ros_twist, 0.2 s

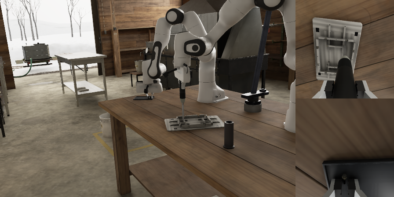R 355 -680 15, 0 0 -100, 75 -66 0, 9. L 457 -69 209, 4 -2 -100, -32 -95 0, 31. Camera 1281 1202 523, -42 -87 -24, -89 45 -6

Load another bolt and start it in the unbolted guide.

right_twist: {linear: {x: 0.000, y: 0.000, z: 0.000}, angular: {x: 0.00, y: 0.00, z: 0.00}}
right_gripper: {position: 0.009}
left_twist: {linear: {x: -0.005, y: 0.001, z: 0.010}, angular: {x: 0.00, y: 0.00, z: 0.08}}
left_gripper: {position: 0.000}
